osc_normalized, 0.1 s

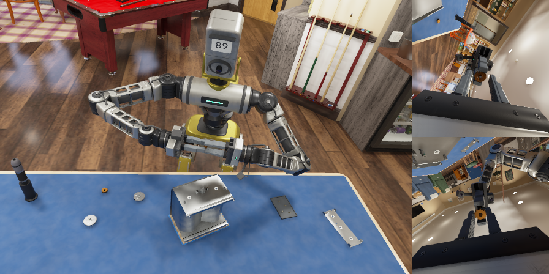R 380 -3 1094, 1 100 0, -99 1 16, 25. L 381 15 1095, 0 -100 0, 26 0 96, 40. Base. Camera 1137 60 1759, -77 -6 -63, -16 98 11

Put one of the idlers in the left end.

[0.000, 0.000, 0.000, 0.000, 0.000, 0.000, 1.00, -0.004, 0.005, 0.000, 0.000, 0.000, 0.000, 0.33, 0.000, 0.000, 0.000]
